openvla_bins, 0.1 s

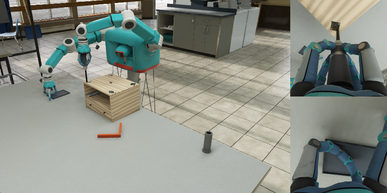R -735 -8 1952, 0 90 43, 97 -11 22, 0, tips 0 -6 110, 94 0 110, 0 6 110, -95 0 110. L -390 -216 1624, -1 91 41, 76 27 -59, 22, tips 0 15 122, 17 0 122, 0 -20 122, -19 0 122. Base. Camera 1588, 0 -90 -43

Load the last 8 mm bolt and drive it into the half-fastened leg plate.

128 128 128 128 128 128 0 128 129 127 126 128 129 128 127 127 130 128 129 128 128 128 128 128 128 13 128 128 128 128 128 128 128 128 128 128 128 128 128 128 128
